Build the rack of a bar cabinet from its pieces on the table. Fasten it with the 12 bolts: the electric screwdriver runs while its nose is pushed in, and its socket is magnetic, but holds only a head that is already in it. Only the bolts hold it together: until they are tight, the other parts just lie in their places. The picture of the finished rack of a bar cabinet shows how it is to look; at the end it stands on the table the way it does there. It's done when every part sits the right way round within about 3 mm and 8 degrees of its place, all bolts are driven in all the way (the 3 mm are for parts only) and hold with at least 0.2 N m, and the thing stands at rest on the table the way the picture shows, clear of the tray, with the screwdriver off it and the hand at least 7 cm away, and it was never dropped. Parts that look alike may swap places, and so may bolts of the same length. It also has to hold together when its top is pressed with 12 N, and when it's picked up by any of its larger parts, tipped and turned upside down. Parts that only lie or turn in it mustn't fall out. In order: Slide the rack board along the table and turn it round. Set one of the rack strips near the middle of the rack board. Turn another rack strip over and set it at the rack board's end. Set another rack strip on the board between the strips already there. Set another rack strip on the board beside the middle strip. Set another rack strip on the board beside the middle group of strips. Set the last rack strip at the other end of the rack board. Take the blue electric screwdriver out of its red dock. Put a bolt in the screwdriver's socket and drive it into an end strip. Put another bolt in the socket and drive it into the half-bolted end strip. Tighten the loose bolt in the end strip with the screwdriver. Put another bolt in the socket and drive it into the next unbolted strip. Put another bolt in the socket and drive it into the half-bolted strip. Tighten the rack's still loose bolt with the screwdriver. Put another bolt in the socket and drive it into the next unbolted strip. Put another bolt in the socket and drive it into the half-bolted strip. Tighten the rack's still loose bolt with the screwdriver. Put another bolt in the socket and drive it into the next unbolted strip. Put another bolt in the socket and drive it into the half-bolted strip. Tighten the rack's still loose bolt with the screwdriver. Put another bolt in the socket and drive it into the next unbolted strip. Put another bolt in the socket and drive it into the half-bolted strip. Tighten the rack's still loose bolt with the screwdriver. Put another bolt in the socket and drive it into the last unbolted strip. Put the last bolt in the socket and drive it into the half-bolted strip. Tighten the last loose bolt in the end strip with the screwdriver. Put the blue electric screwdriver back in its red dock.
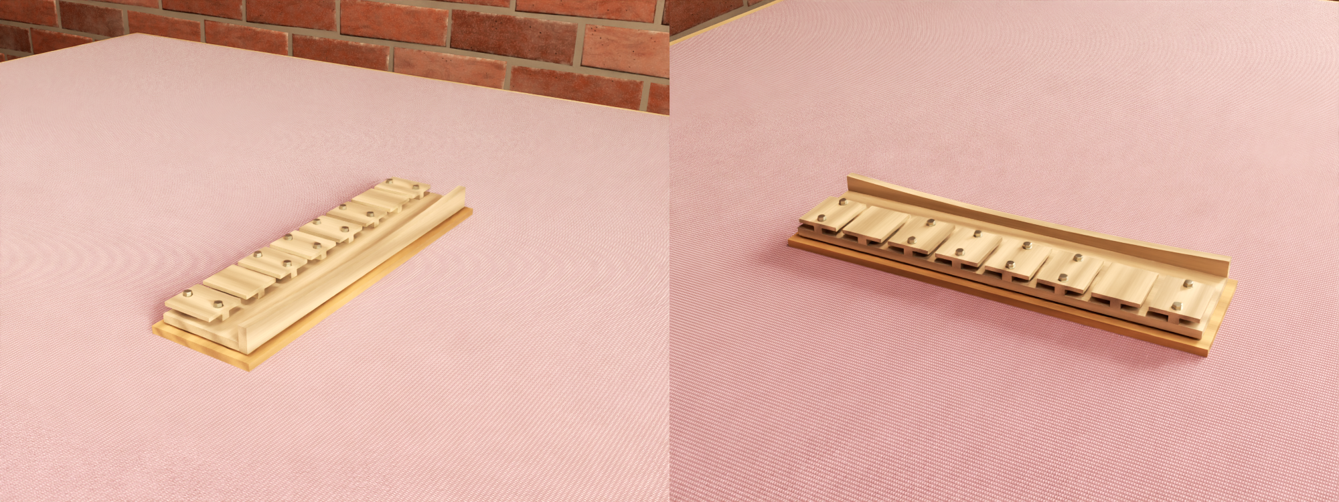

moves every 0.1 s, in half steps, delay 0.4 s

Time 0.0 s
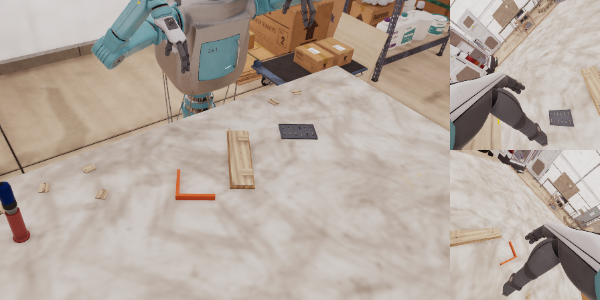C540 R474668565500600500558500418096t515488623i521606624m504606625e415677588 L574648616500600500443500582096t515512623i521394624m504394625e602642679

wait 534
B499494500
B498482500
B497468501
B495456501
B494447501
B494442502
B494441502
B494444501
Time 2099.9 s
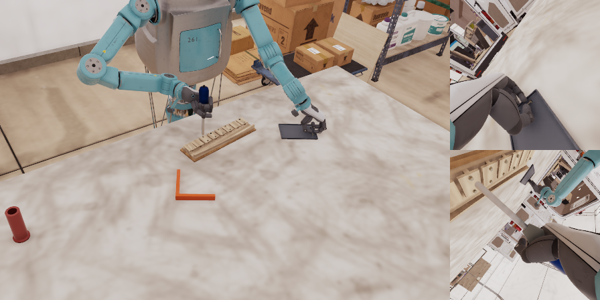C540 R500720566527502404596498527000t536563603i520535571m506534571e398695588 L608763601500600500400500498000t518464606i519442607m506456574e565715672

L488504500
L488506500i500500501
Ri502511484 L488508500
L488508500
L490508501i500501500
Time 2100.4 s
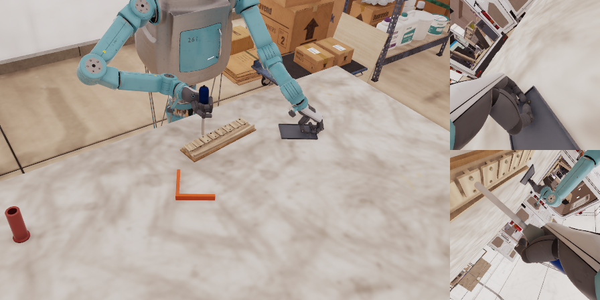C540 R500720566527502404596498527000t536563603i519535571m506534571e398695588 L605764601500600500400500498000t518464606i518441608m506456574e564716672

Li500501500
hold
Rm500510487
hold
hold
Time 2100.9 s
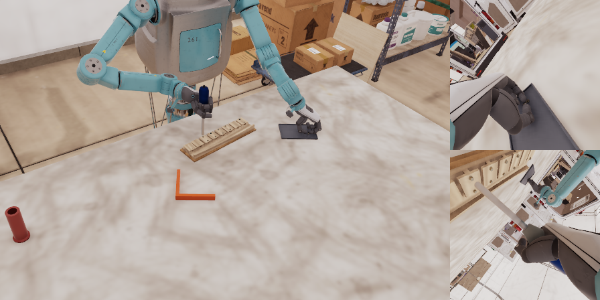C540 R500720566527502404596498527000t536563603i519535571m506534571e398695588 L603764601500600500400500498000t518464606i518441608m506456574e563717672

hold
hold
Lt500497500i500504500
Ri503511484 Lt500496500i500505500
hold
Li500504500
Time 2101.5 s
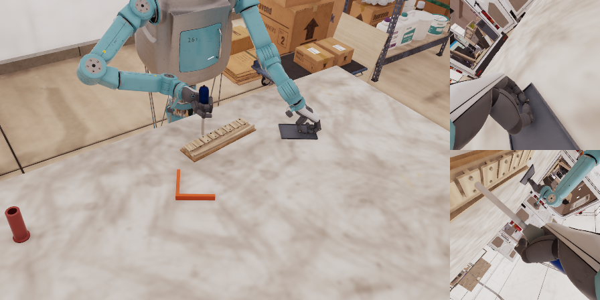C540 R500720566527502404596498527000t536563603i519535571m506534571e398695588 L603764601500600500400500498000t518464606i518442608m506456574e563717673

Lt500497500i500504500
hold
Lt500500499i500501500
Ri502511484 Lt500498498i500502498m500500498
Rm499510486 Lm500500497
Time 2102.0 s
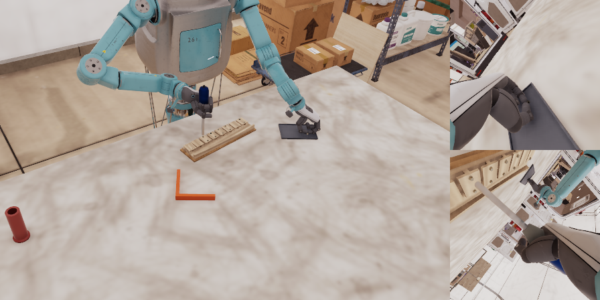C540 R500720566527502404596498527000t536563603i520535571m506534571e398695588 L603764601500600500400500498000t518461606i519446607m506457574e563717673

Li500503499
Lm500500497
Lm500500497
Lm500500497
Lm500500497
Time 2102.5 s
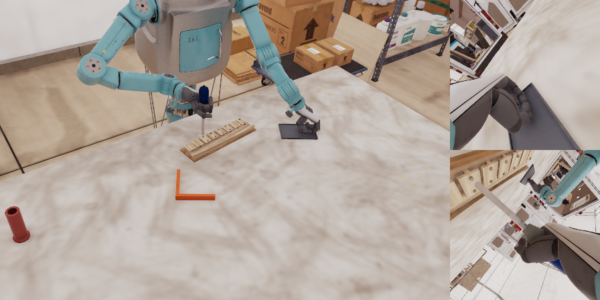C540 R500720566527502404596498527000t536563603i520535571m505534571e398695588 L603764601500600500400500498000t518460606i519447607m506457572e563717673

Rm500510487 Lm500500497
Lm500499498
hold
L498500499t500499500i500502500m500500501
L498492499
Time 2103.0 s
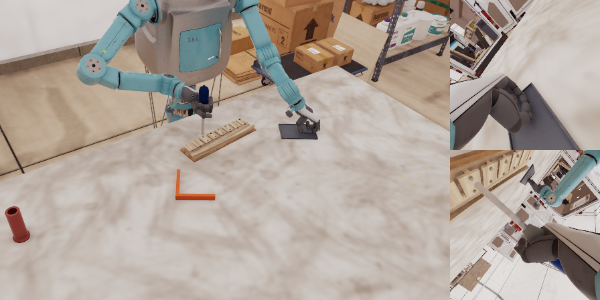C540 R500720566527502404596498527000t536563603i520535571m505534571e398695588 L603764601500600500400500498000t518460606i519447607m506456568e563717673

L499486502m500500502
Rm501510486 L501484503m500500502
L500486500i500501499
hold
L500496500m500500501
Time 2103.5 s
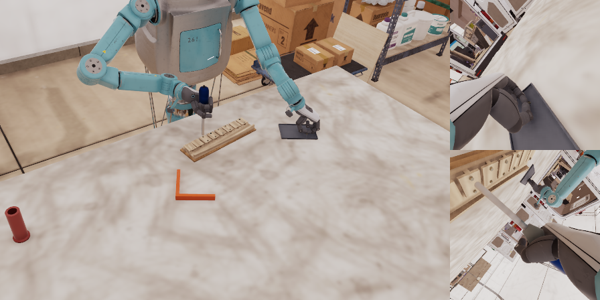C540 R500721565527502404596498527000t536563603i520535571m505534571e398695588 L602763601500600500400500498000t517460606i519448608m506456567e563717672

hold
Lm500500501
hold
Lm500500501
Ri501511484m500510487
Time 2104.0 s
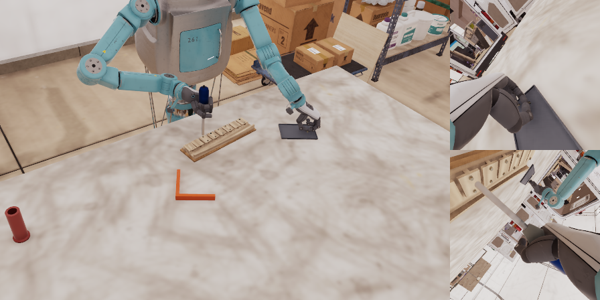C540 R500720565527502404596498527000t536563603i520535571m506534571e398695588 L602761601500600500400500498000t518460606i519447608m506456569e563716672

hold
hold
hold
hold
Ri502511484
hold
hold
Rm500510487
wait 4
R502496501 L498498499499502502500
R506488506 L497494501498506508500
R512474511 L495490504497512517500
R520456518 L492482507495520529500
R527442522i503511484 L488472509491526541500e534494526
R533432527 L483466511487534552500e546488532
R538428530 L480462512482538557500
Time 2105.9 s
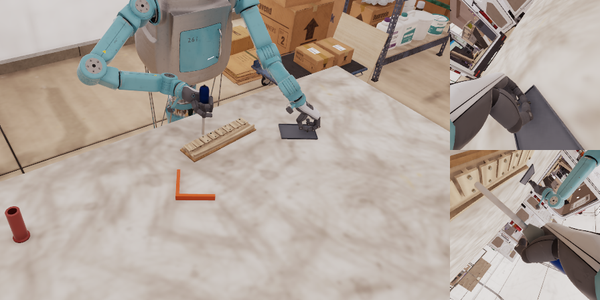C540 R501720566527502404596498527000t536563603i519535571m506534571e398695588 L602760601497600500400497500000t518460606i519447608m506457570e564717673

R542430535m499510486e565498474 L479458513475538557500
R549434539 L476456514466536557500
R556446547503498499500i502511484 L476458514460532556500
R562458553e601510487 L474458513455528553500
R566466555501496498500 L472458514451522548500
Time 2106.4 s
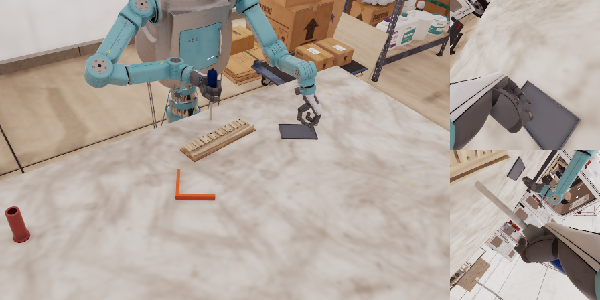C540 R508704572527502404596498527000t536563603i520535571m506534571e406694584 L597753603459591496411462527000t518460606i519447608m506457570e572716680

R567470556 L469458515445516545500
R569472557500496500500m500510487 L465462517442508543500
R571472558502496501500e609500514 L462468520439500539500e457552549
R570472559502496501500 L451480523437490536500e445560570
R570472559500496500500 L443492525438482534500e429560582
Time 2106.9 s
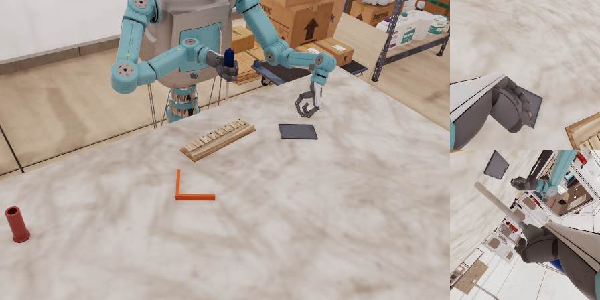C540 R523691584529502404596497529000t536563603i520535571m505534571e430696580 L588740606420558484448446566000t518460606i519447608m506457570e574719687

R570468559501496498500m501510486 L434502528440474531500e409556587
R569470557503496499500 L432510528444468526500e394548581
R560474552502496501500 L437512527452466524500e392534566
R549478543502496501500 L447510521462468520500e404520545
R534486530503496499500 L461508513474476513500
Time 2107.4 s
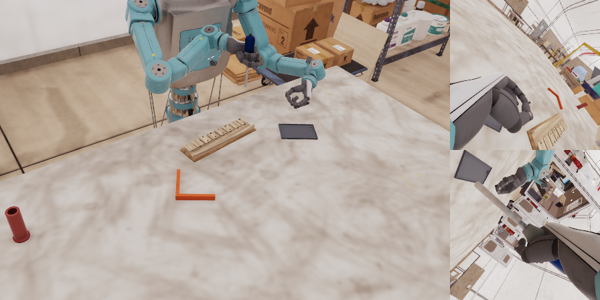C540 R542684600531502405595498531000t536563603i520535571m505534571e459696585 L576731610409514461459476588000t518460606i519447608m506457570e561732702

R520494518 L476506507486486508500e454504513
L489504503494494503500
R502498501
hold
hold
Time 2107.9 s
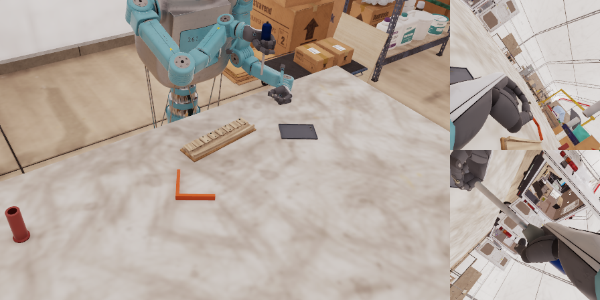C540 R557678612534502406594497534000t536563603i520535571m506534571e476693594 L563732616424479439437501578000t518460606i519448608m506457570e536740716

hold
Rm500510487
Ri501511484
hold
hold
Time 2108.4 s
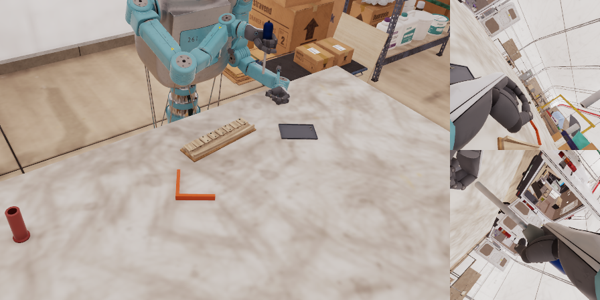C540 R558678613535502406594497535000t536563603i520535571m506534571e477693595 L562732616426476438435502576000t518460606i519448607m506457570e534740717

hold
hold
Ri502511484
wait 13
Ri503511484
hold
hold
hold
hold
Ri502511484
hold
hold
Rm499510486
hold
hold
hold
hold
Rm500510486
hold
hold
hold
Rm501510487
hold
hold
hold
Ri501511484
hold
hold
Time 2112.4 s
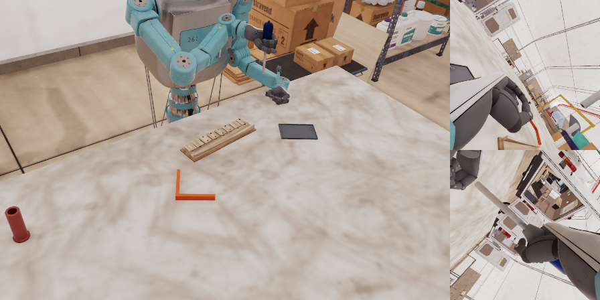C540 R558678613535502406594497535000t536563603i519535571m506534571e477693595 L562732616426476438435502576000t518460606i519448607m506457570e534740717

hold
hold
Ri502511484
hold
hold
Rm500510486
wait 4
R501500498 L498500499
R503504495 Le505500507
R508510490
R513518484499500502500 Le509500512
R518522480 L500500500500498500500e511498513
R523528476
R523530474502502501500 L499500502500498500500e508498511
R521530475
R518526480500500500500 L500500500e512500511
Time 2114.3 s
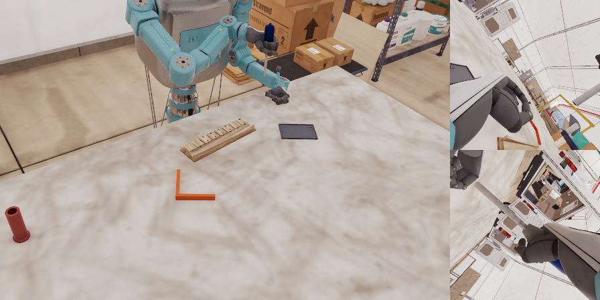C540 R559680611534502406594497534000t536563603i519535571m506534571e476694594 L561732616426476438435502576000t518460606i519448607m506457570e535740718

R512524486
R508520490m500510487 Le510498508
R502514497
R500510500i503511484
R500508500
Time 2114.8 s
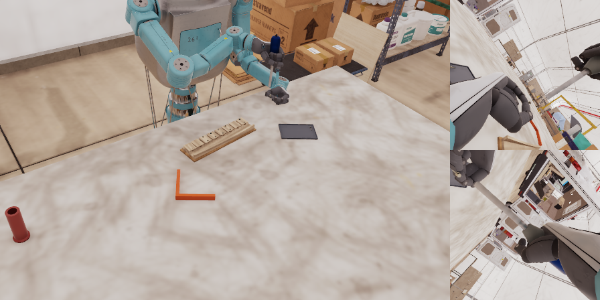C540 R565688605533501406594498533000t536563603i519535571m506534571e474696594 L561732616426476437434502575000t518460606i519448607m506457570e537740721

R500504500
hold
Ri502511484
hold
hold
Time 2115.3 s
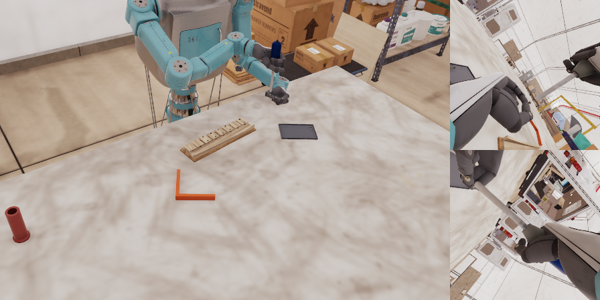C540 R566692604534501406594498534000t536563603i520535571m505534571e473698595 L561732616426476437434502575000t518460606i519448607m506457570e539740722

hold
hold
hold
hold
hold
hold
hold
hold
hold
hold
hold
hold
Ri501511484
hold
hold
hold
hold
Ri502511484
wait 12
Ri503511484
hold
hold
hold
hold
Ri502511484
hold
hold
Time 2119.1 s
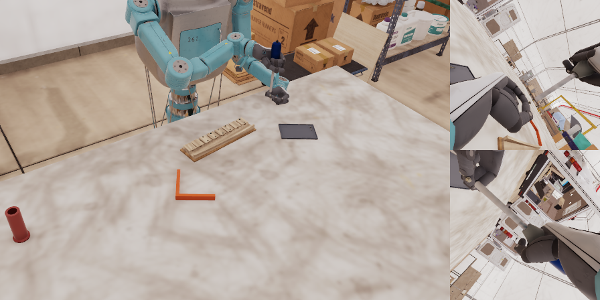C540 R566692604534501406594498534000t536563603i520535571m505534571e473698595 L561732616426476437434502575000t518460606i519448607m506457570e539740722

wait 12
Ri501511484
hold
hold
hold
hold
Ri502511484
hold
hold
hold
hold
hold
hold
hold
hold
hold
hold
L500498500
L499496502e504500509
Ri503511484 L499494506e509498517
L499492506500498500500
L498490503e510496515
hold
Ri502511484 L499496502e515496510
hold
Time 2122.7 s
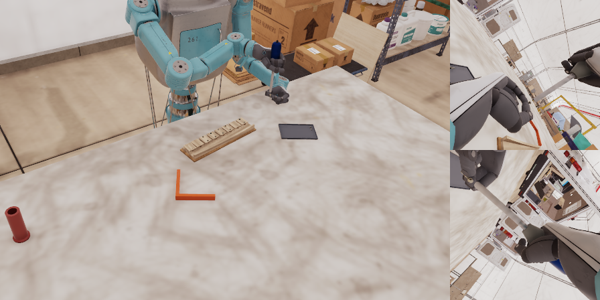C540 R566692604534501406594498534000t536563603i520535571m505534571e473698595 L561731616426476437434502575000t518460606i519448607m506457570e540740723

L502496501e516496509
hold
L500496500
hold
L500498500
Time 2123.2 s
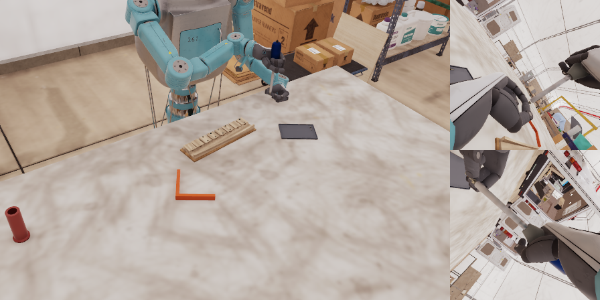C540 R566692604534501406594498534000t536563603i520535571m505534571e473698595 L561730617427476436434502575000t518460606i519448607m506457570e542739726

L500498500
hold
L500498500
hold
L500500500
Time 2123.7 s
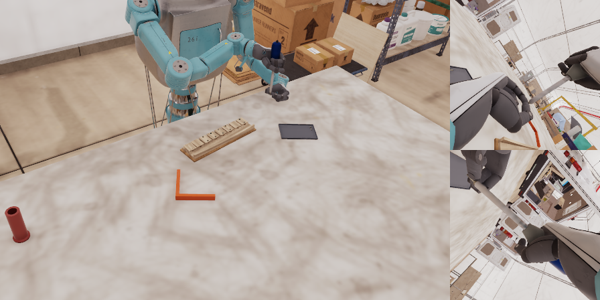C540 R566692604534501406594498534000t536563603i520535571m505534571e473698595 L561729617427476436434502575000t518460606i519448607m506457570e544738727

L500502500
L500506500
L500510500
L500512500
Ri501511484 L500512500
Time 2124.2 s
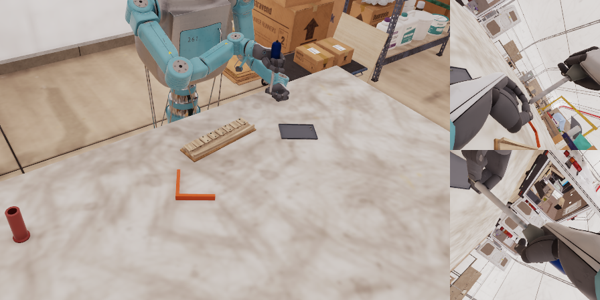C540 R566692604534501406594498534000t536563603i520535571m505534571e473698595 L561729617427476436434502575000t518460606i519448607m506457570e544738727

L502510497
L504506493
L504504493
hold
Ri502511484
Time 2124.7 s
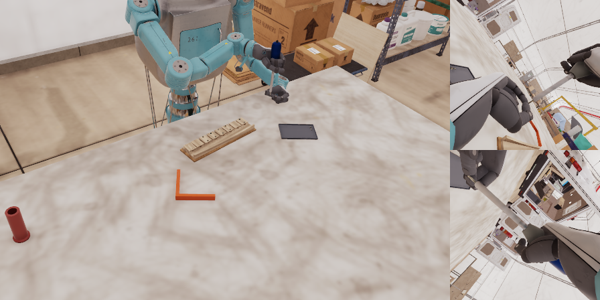C540 R566692604534501406594498534000t536563603i519535571m505534571e473698595 L561732617427476436434502575000t518460606i519448607m506456570e543739726

hold
hold
hold
hold
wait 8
Ri503511484
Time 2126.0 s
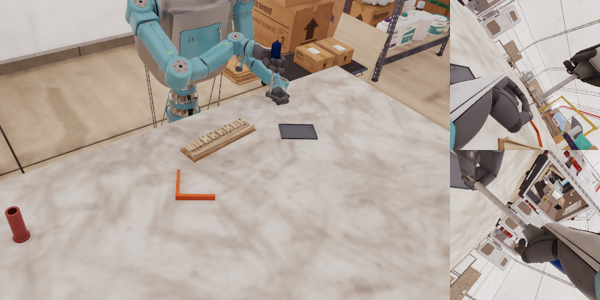C540 R566692604534501406594498534000t536563603i519535571m505534571e473698595 L562732615427476436434502575000t518460606i519448607m506456570e543739725

hold
hold
Ri502511484
hold
hold
hold
hold
Rm500510486
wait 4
